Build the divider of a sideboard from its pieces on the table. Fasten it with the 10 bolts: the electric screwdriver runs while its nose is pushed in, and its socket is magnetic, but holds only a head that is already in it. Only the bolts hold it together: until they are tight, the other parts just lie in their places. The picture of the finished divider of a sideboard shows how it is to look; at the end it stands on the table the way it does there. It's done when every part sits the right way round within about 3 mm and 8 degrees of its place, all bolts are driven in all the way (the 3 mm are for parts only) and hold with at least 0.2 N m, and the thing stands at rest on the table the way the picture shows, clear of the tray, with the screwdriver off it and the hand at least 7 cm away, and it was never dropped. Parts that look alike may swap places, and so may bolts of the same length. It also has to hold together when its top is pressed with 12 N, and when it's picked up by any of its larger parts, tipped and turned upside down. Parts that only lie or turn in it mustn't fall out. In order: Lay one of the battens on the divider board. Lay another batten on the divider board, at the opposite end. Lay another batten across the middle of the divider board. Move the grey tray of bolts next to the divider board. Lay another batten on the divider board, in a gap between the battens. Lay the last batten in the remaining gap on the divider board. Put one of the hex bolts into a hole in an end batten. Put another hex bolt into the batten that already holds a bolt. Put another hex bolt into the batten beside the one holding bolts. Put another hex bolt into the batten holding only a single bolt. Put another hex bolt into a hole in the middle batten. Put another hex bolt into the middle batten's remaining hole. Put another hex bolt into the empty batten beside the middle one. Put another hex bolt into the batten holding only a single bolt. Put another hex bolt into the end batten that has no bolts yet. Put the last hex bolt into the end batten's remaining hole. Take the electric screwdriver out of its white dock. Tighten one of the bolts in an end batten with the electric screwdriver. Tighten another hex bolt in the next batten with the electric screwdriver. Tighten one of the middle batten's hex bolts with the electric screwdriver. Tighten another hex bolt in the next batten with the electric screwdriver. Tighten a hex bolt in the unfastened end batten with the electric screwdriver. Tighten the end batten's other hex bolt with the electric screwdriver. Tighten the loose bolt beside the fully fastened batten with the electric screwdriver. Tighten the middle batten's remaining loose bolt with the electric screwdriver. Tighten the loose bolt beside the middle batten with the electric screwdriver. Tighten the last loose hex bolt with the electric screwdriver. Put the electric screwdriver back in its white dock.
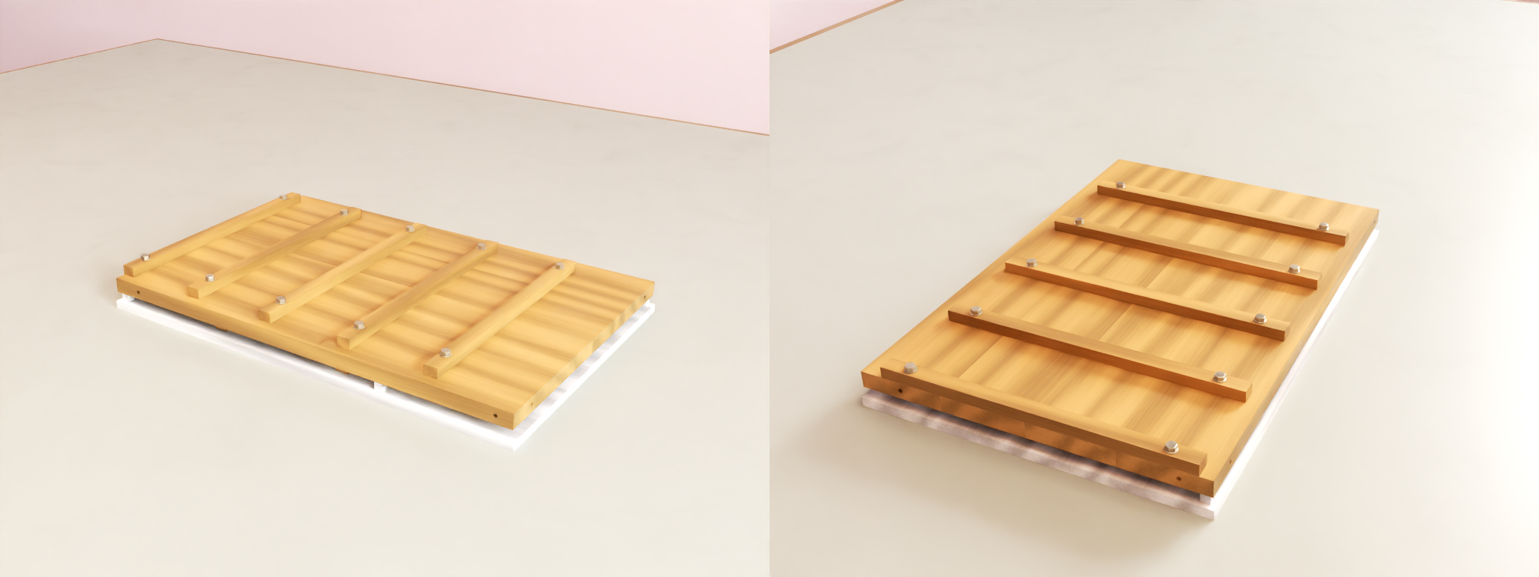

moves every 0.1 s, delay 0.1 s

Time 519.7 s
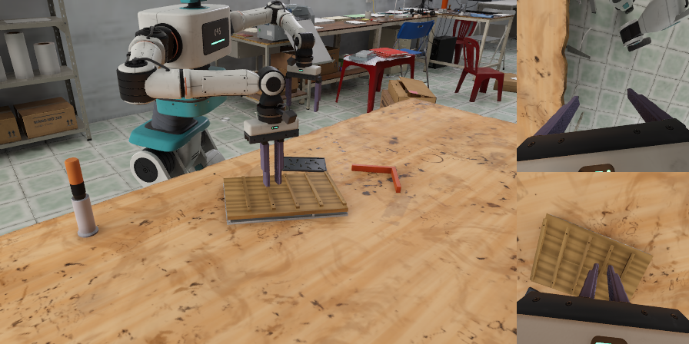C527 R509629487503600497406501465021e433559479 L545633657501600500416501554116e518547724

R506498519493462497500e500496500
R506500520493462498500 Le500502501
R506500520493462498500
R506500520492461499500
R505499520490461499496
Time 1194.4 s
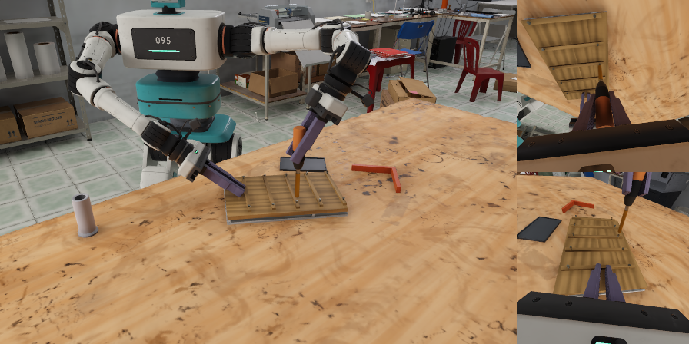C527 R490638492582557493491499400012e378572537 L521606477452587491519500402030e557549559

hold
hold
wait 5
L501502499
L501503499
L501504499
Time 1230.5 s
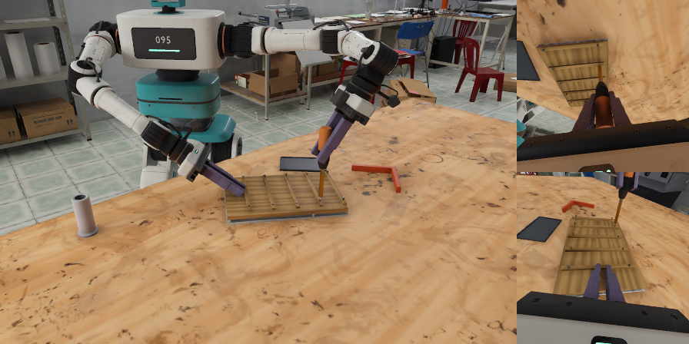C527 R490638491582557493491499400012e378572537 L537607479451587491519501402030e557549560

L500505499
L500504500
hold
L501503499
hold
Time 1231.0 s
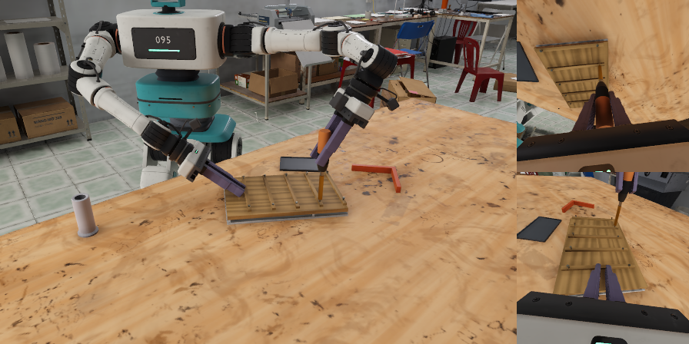C527 R490638491582557493491499400012e378572537 L536609479451587491519500402030e558550560

hold
hold
hold
hold
hold
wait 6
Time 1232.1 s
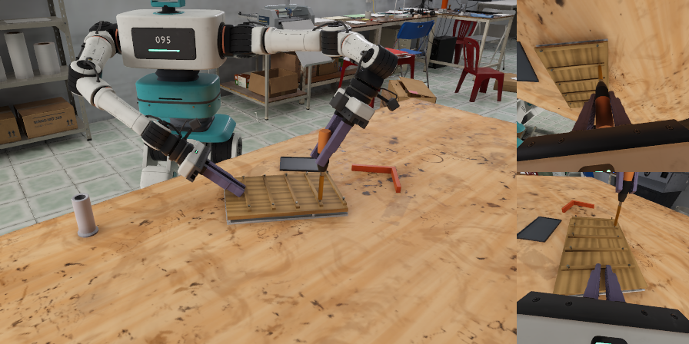C527 R490638491582557493491499400012e378572537 L536609479451587491519500402030e558550560

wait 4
L500504499
L500505499
L500506499
L501507499
L501507499
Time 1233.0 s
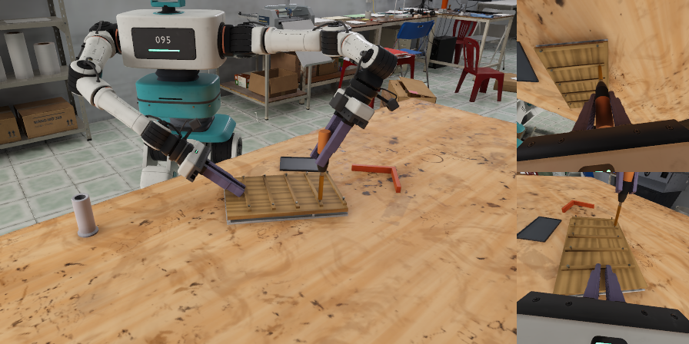C527 R490638492582557493491499400012e378572537 L536609479452587491520500402030e558550560

L500507499
L500507498
L500507498
hold
hold
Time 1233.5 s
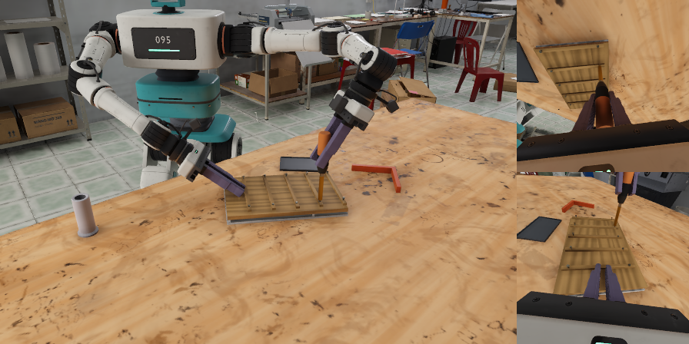C527 R490638492582557493491499400012e378572537 L536610479452587491520501402030e557550560

hold
hold
hold
hold
hold
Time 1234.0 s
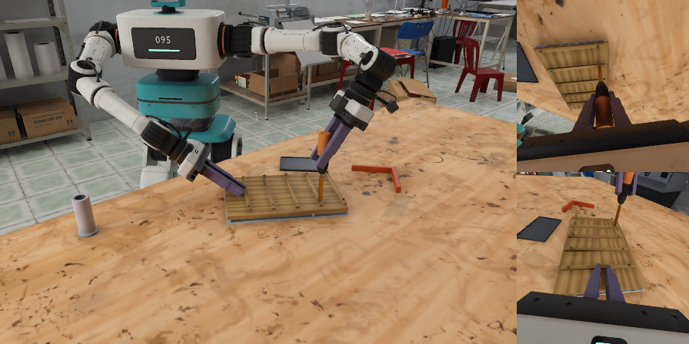C527 R490638492582557493491499400012e378572537 L536610479452587491520501402030e557550559

hold
L500506499
L500507499
L500509499
L500510499
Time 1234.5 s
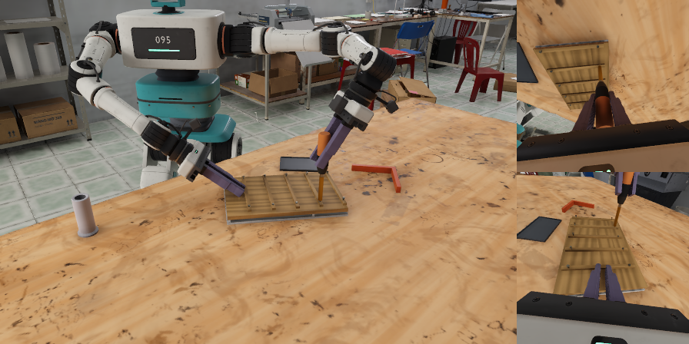C527 R490638492582557493491499400012e378572537 L536610479452587491520501402030e557550560

hold
hold
L501509499
hold
hold
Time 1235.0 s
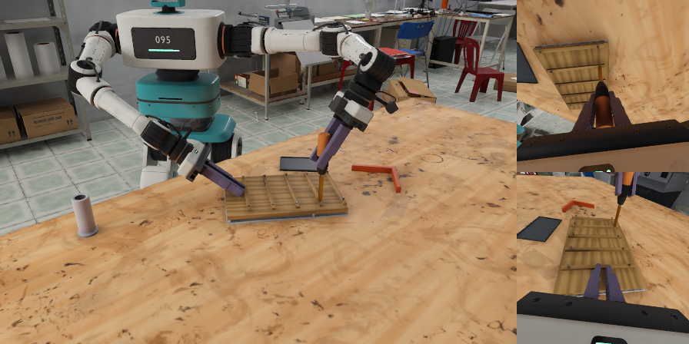C527 R490638492582557493491499400012e378572537 L536611479452587491520500402030e557550560

hold
hold
L501509499
hold
L501509498
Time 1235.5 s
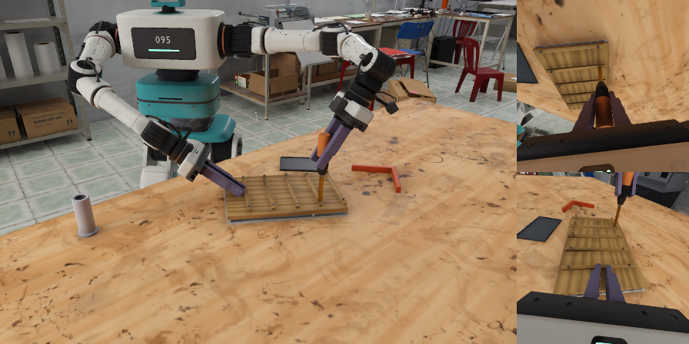C527 R490638492581557493491499400012e378572537 L536611479452587491520500402030e558551560

hold
hold
hold
L500509499
hold
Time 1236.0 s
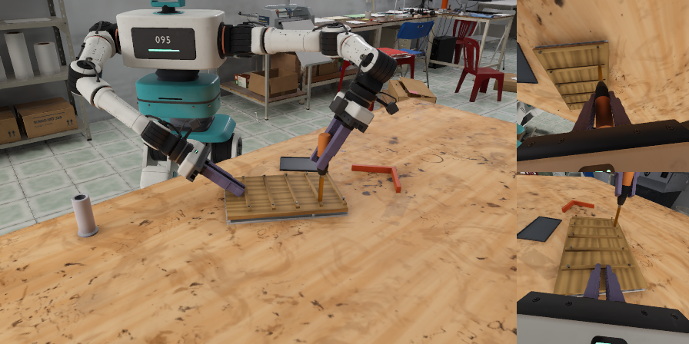C527 R490638492581557493491499400012e378572537 L536611479452587491519501402030e557551559

L501509499
hold
hold
hold
hold
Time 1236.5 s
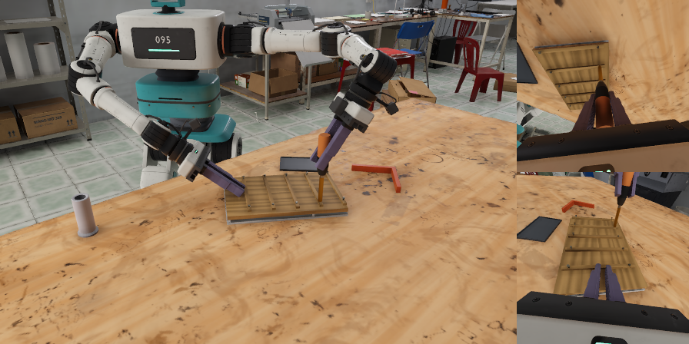C527 R490638492581557493491499400012e378572537 L536611479451587491520501402030e557551560

L501509499
hold
hold
L501509498
hold
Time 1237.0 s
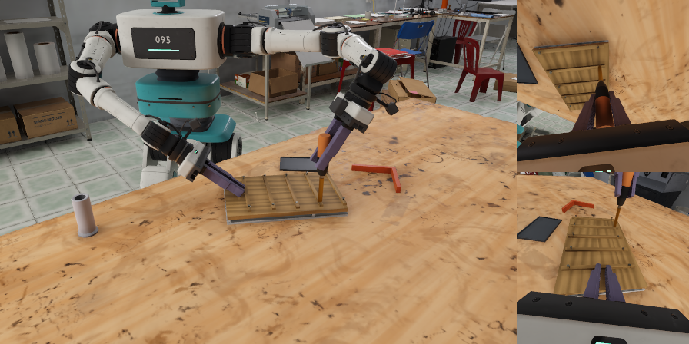C527 R490638492581557493491499400012e378572537 L536611479451587491519500402030e557551560

L501509499
hold
hold
hold
hold
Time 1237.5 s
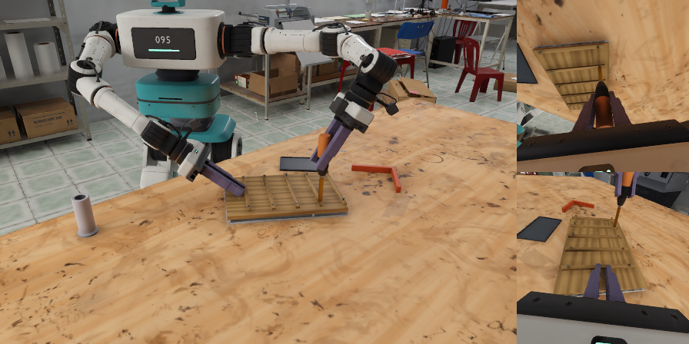C527 R490638492581557493491499400012e378572537 L536612479451587491520501402030e557551560

hold
hold
hold
hold
hold
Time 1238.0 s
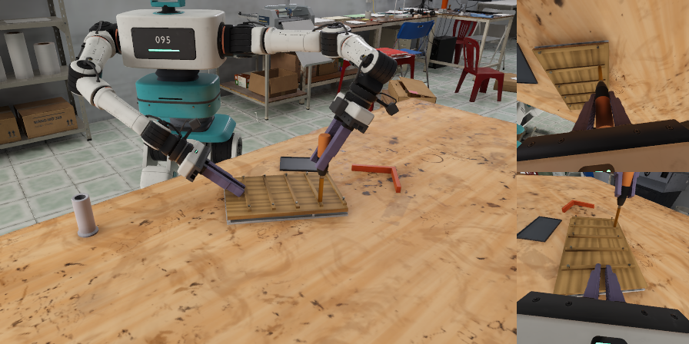C527 R490638492581557493491499400012e378572537 L536612479451587491519501402030e557551560

hold
hold
hold
L500509498500499500500
L500508498500498500500
L501506498500497500500
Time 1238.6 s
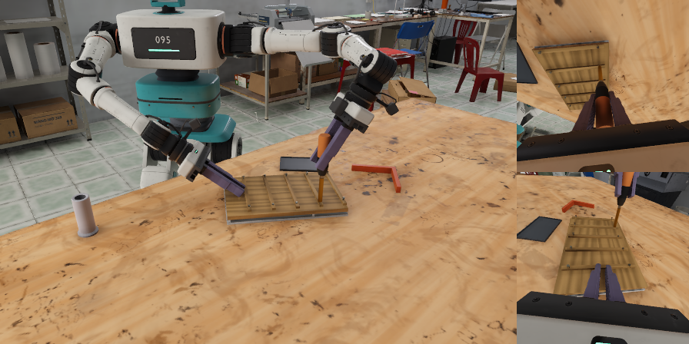C527 R490638492581557493491499400012e378572537 L536612479451587491520501402030e558551560

L501505498
L501503498500498501500
L501501499
L501499499
L500497499
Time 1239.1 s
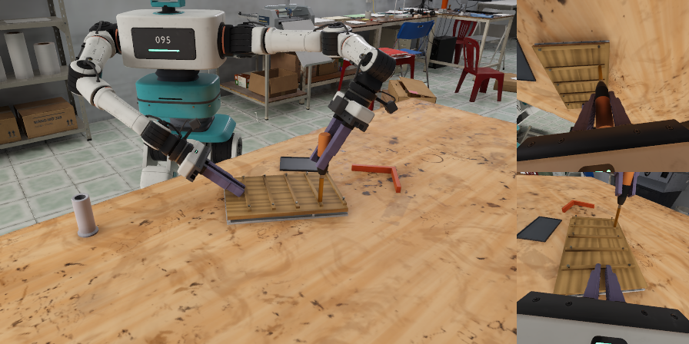C527 R490638492581558493491499400012e378572537 L536611479452587489524501403030e558551561

L501493499
L505489499
L511489499500501500500
L519492500500502500500
L528495501500502500500
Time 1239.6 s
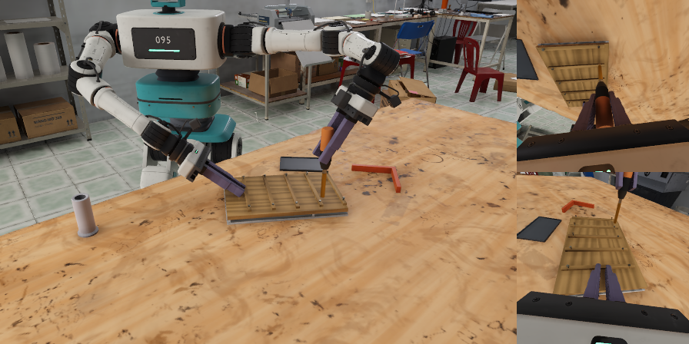C527 R490638491582557493491499400012e378572537 L539607479451587489523501403030e558550561

L529500503501502500500
L525503503501502499500
L517504501500502499500
L509504500
L504503500
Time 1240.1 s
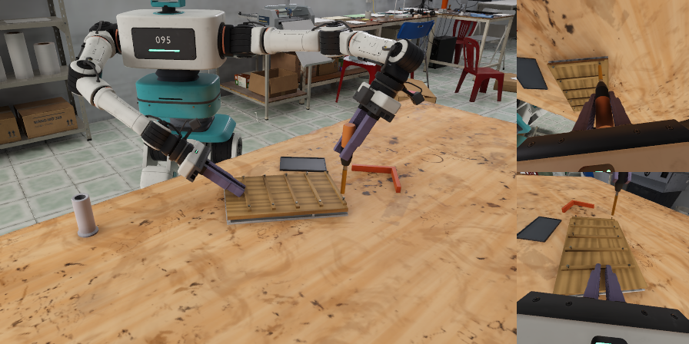C527 R490638491581557493491499400012e378572537 L551606481451587491519501402030e556550557

hold
L501501499
hold
hold
hold
hold
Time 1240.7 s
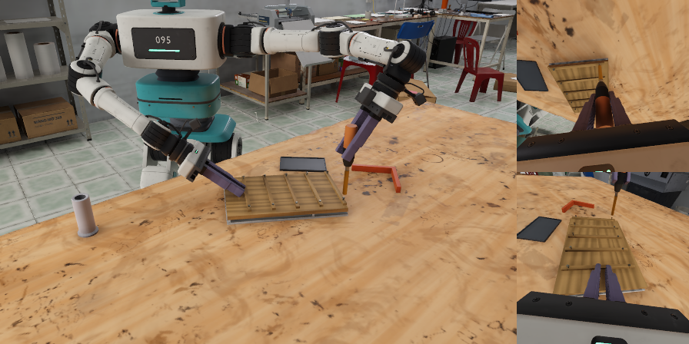C527 R490638491582557493491499400012e378572537 L552606481451587491519501402030e556550557

hold
hold
hold
hold
hold
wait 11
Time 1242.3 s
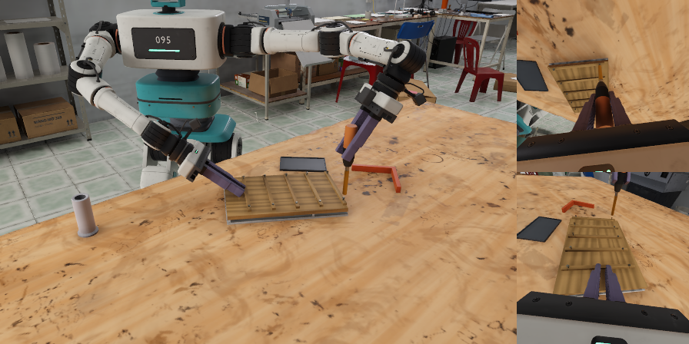C527 R490638491582557493491499400012e378572537 L552606481451587491519501402030e556550557

hold
hold
hold
hold
hold
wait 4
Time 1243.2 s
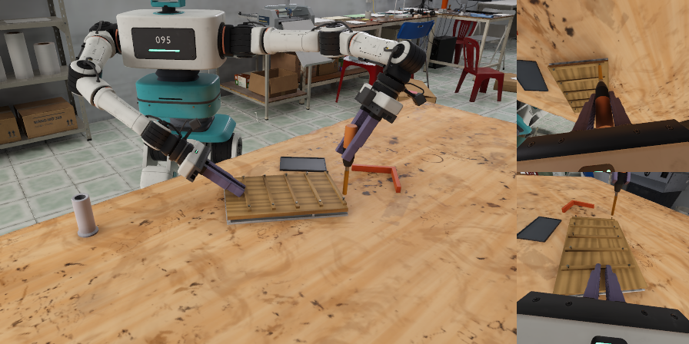C527 R490638491582557493491499400012e378572537 L552606481451587491519501402030e556550557

hold
hold
hold
hold
hold
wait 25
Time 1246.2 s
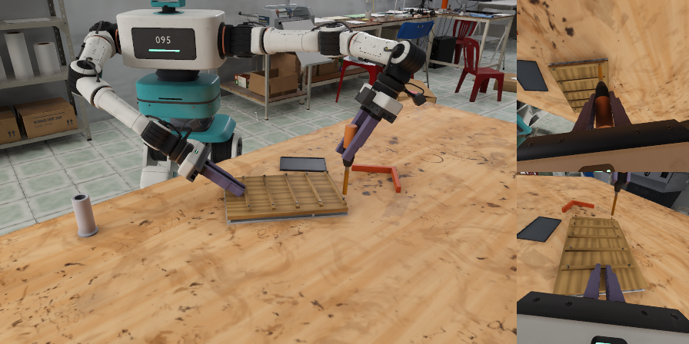C527 R490638491582557493491499400012e378572537 L552606481451587491519501402030e556550557

hold
hold
hold
hold
hold
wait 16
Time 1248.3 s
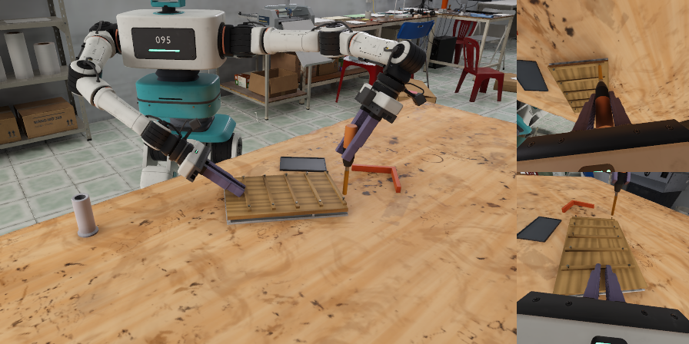C527 R490638491582557493491499400012e378572537 L552606481451587491519501402030e556550557

hold
hold
hold
hold
hold
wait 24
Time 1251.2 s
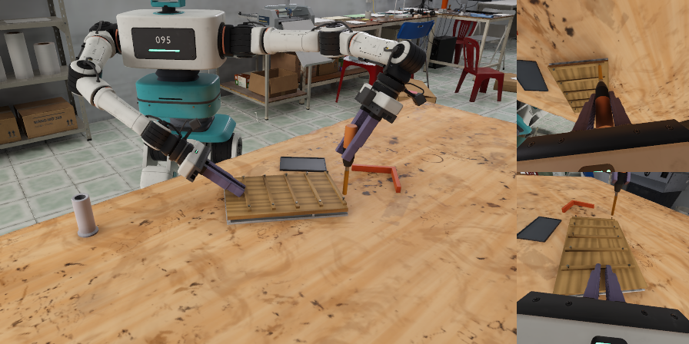C527 R490638491582557493491499400012e378572537 L552606481451587491519501402030e556550557

hold
hold
hold
hold
hold
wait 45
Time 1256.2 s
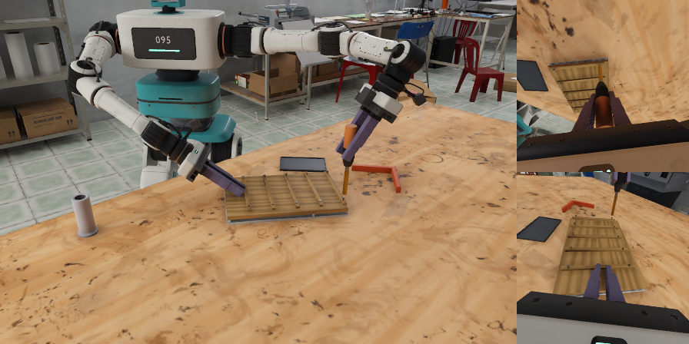C527 R490638491582557493491499400012e378572537 L552606481451587491519501402030e556550557

hold
hold
hold
hold
hold
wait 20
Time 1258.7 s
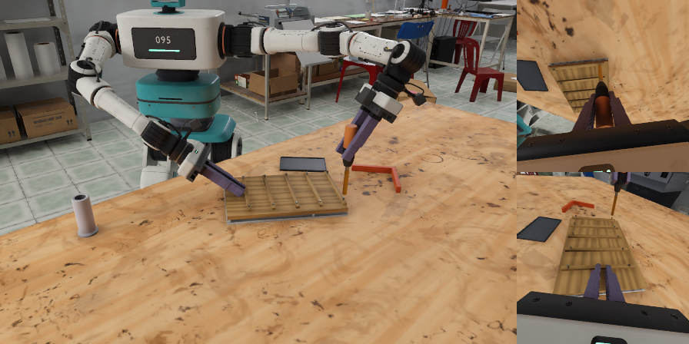C527 R490638491582557493491499400012e378572537 L552606481451587491519501402030e556550557

hold
hold
hold
hold
hold
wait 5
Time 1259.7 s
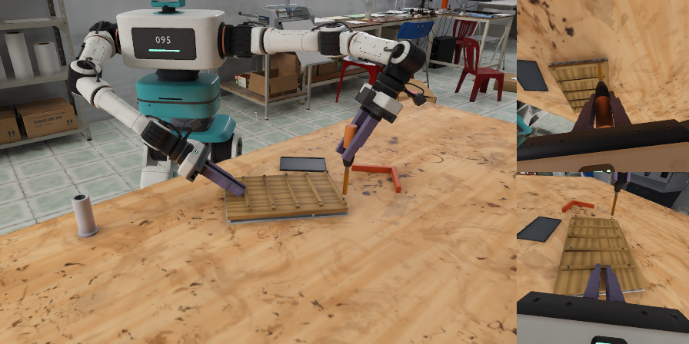C527 R490638491582557493491499400012e378572537 L552606481451587491519501402030e556550557

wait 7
L500502499
L500504499
L500505499
L500506498
L500505498
